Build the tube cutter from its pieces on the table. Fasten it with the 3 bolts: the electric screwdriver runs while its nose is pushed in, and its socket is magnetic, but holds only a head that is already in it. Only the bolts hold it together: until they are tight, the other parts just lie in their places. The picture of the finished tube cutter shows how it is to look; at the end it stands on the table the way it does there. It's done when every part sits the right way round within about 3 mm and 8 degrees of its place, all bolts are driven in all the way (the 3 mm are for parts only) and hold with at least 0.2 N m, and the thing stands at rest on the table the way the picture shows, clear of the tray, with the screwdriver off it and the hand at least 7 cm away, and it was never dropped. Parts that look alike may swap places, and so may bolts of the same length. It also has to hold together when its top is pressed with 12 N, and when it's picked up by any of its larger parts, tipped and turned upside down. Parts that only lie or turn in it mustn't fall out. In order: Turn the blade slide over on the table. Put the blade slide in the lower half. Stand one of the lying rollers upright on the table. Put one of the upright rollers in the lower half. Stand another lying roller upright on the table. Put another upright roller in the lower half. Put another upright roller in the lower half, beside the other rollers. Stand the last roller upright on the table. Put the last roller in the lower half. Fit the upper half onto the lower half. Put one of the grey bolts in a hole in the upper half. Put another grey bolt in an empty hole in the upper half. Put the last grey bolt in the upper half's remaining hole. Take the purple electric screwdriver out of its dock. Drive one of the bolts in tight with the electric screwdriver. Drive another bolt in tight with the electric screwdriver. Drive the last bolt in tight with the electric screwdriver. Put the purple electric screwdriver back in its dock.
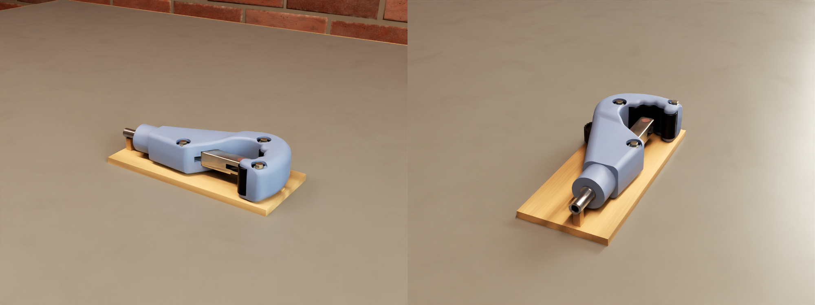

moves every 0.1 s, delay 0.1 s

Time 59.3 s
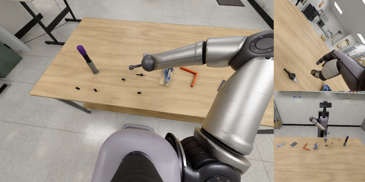C564 R512616353502598522507478597011t513523604i513556606m505537562r491534555e565537289 E508564

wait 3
R499500500
R500503499
R500508499t500497500i500503500
R500517499
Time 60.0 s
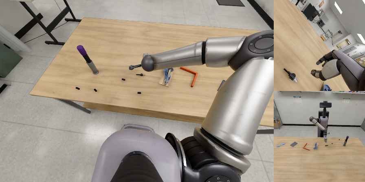C564 R512618353502598522507478597013t513522604i513557606m505537562r491534555e565538289 E508564

R499525500
R499531500
R499531500
R499528499
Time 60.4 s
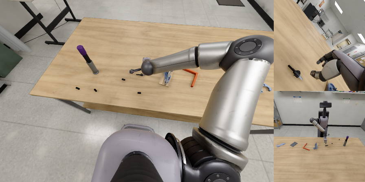C565 R512627353502598522507478597015t513520604i513558606m505537562r491534555e563543293 E508564

R499522499
R499514499
R499508499
hold
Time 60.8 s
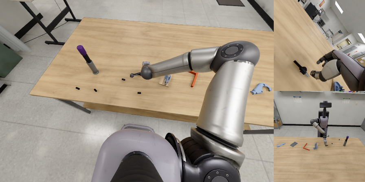C564 R512634353502598522507478597015t513520604i513558606m505537562r491534555e562547295 E508564

hold
hold
hold
hold
hold
hold
hold
R500500500
hold
hold
hold
hold
R499499499
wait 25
R498501499
R496503498499500500500
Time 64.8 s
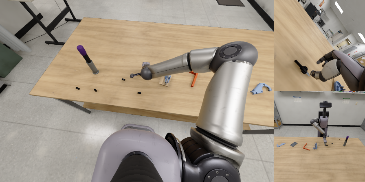C564 R512634353502598522507478597015t513520604i513559606m505537562r491534555e562548295 E508564

R495505498498500500500
R495505498
R495505498498500500500
R495505498498499500500
